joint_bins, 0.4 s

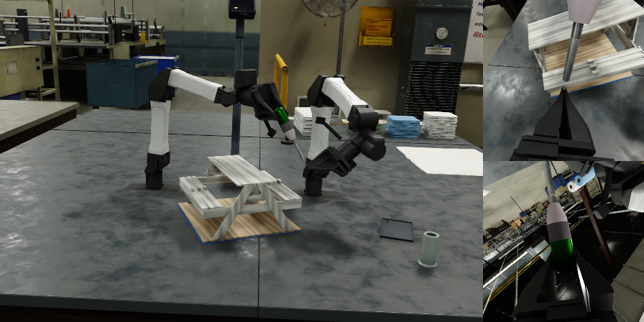R joints 76 3 102 -19 133 16, 288 154 330, 84 54 4, -52 79 32, 35. L joints -24 -1 112 76 40 56, 325 249 184, 24 -74 -63, -95 -3 -32, 2. Camera 1751 82 589, -96 -3 -27, -4 100 3

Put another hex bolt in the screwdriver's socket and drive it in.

128 128 128 128 128 128 86 128 128 128 135 118 128 0
